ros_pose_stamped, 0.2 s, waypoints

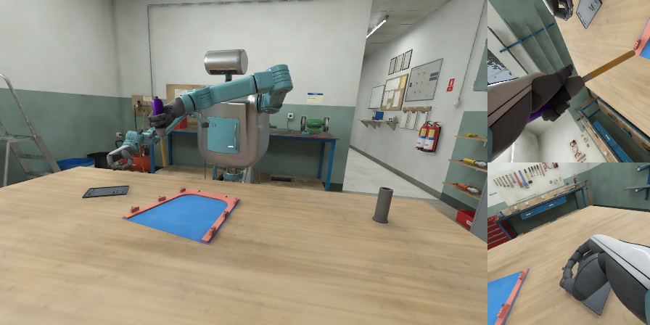R 611 -185 94, 33 78 -53, 91 -42 -6, 0, tips 18 40 106, 19 52 108, 7 45 63. L 694 62 290, 92 20 -33, -16 98 15, 0, tips 65 -96 79, 21 -30 75, 5 -27 62. Base. Camera 1187 598 353, -89 -40 -24, -42 91 4
right_pose: {position: {x: 0.6110, y: -0.1851, z: 0.0944}, orientation: {x: -0.744, y: -0.458, z: -0.395, w: 0.283}}
right_gripper: {position: 0.0000}
right_thumb: {thumb_x: 0.0177, thumb_y: 0.0400, thumb_z: 0.1063}
right_index: {index_x: 0.0195, index_y: 0.0519, index_z: 0.1081}
right_middle: {middle_x: 0.0068, middle_y: 0.0450, middle_z: 0.0631}
left_pose: {position: {x: 0.6941, y: 0.0625, z: 0.2900}, orientation: {x: -0.021, y: 0.815, z: 0.108, w: 0.569}}
left_gripper: {position: 0.0000}
left_thumb: {thumb_x: 0.0653, thumb_y: -0.0960, thumb_z: 0.0788}
left_index: {index_x: 0.0211, index_y: -0.0295, index_z: 0.0746}
left_middle: {middle_x: 0.0053, middle_y: -0.0271, middle_z: 0.0620}
base: {forward: 0.0000, left: 0.0000, turn_left: 0.000}

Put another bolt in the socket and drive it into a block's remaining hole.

right_pose: {position: {x: 0.5958, y: -0.1533, z: 0.1118}, orientation: {x: -0.661, y: -0.438, z: -0.489, w: 0.363}}
right_thumb: {thumb_x: 0.0181, thumb_y: 0.0457, thumb_z: 0.1032}
right_index: {index_x: 0.0201, index_y: 0.0472, index_z: 0.1055}
right_middle: {middle_x: 0.0068, middle_y: 0.0444, middle_z: 0.0638}
left_pose: {position: {x: 0.6675, y: -0.0234, z: 0.3080}, orientation: {x: 0.047, y: 0.822, z: 0.028, w: 0.566}}
left_gripper: {position: 0.0005}
left_thumb: {thumb_x: 0.0646, thumb_y: -0.0954, thumb_z: 0.0801}
left_index: {index_x: 0.0214, index_y: -0.0303, index_z: 0.0680}
left_middle: {middle_x: 0.0055, middle_y: -0.0323, middle_z: 0.0574}
base: {forward: 0.0001, left: -0.0005, turn_left: 0.000}
